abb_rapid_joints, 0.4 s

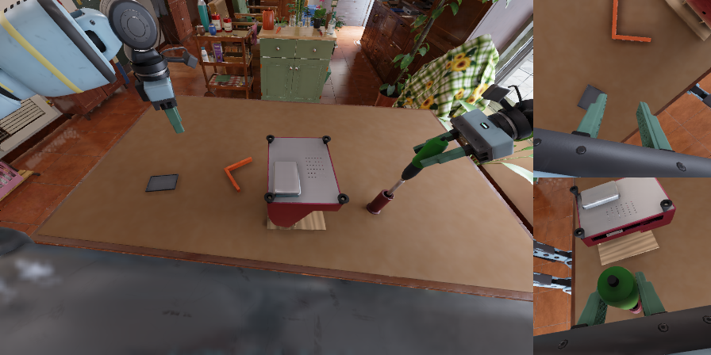R joints 79 60 -42 81 -65 93 -70, 513 -350 283, 0 70 -71, 100 0 0, 37. L joints 118 47 -86 89 95 -99 -18, 539 291 312, 1 0 -100, -87 -50 0, 42. Torso joints 455. Base. Camera 158 8 603, 60 6 -79, 11 -99 0
T_ROB_R: MoveAbsJ [78.7,60.0,-42.2,81.2,-65.3,93.0,-69.9], vmax, fine, tool0;
T_ROB_R: g_MoveTo 36.9;
T_ROB_L: MoveAbsJ [118.3,46.8,-86.5,88.8,95.0,-98.9,-17.6], vmax, fine, tool0;
T_ROB_L: g_MoveTo 42.1;
Set_torso [455.5];
Set_base [0.0,0.0,0.0];

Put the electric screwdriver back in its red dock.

T_ROB_R: MoveAbsJ [73.1,60.0,-42.8,80.7,-66.5,88.8,-74.6], vmax, fine, tool0;
T_ROB_R: g_MoveTo 27.1;
Set_base [0.0,0.1,0.0];
